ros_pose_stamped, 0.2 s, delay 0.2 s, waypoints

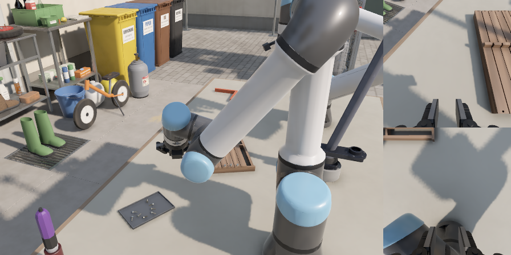R 220 -331 1023, -1 0 -100, 45 -89 -1, 30. L 482 203 864, 28 -55 -79, -89 -45 0, 22. Camera 72 1046 1454, 34 -82 -47, -93 -38 -2
right_pose: {position: {x: 0.2196, y: -0.3305, z: 1.0229}, orientation: {x: -0.973, y: -0.229, z: 0.002, w: 0.003}}
right_gripper: {position: 0.0300}
left_pose: {position: {x: 0.4817, y: 0.2027, z: 0.8637}, orientation: {x: 0.806, y: -0.495, z: 0.276, w: 0.170}}
left_gripper: {position: 0.0224}

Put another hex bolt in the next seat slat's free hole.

right_pose: {position: {x: 0.2194, y: -0.3306, z: 1.0230}, orientation: {x: -0.975, y: -0.224, z: -0.003, w: 0.001}}
left_pose: {position: {x: 0.4954, y: 0.2988, z: 0.8525}, orientation: {x: 0.764, y: -0.469, z: 0.377, w: 0.233}}
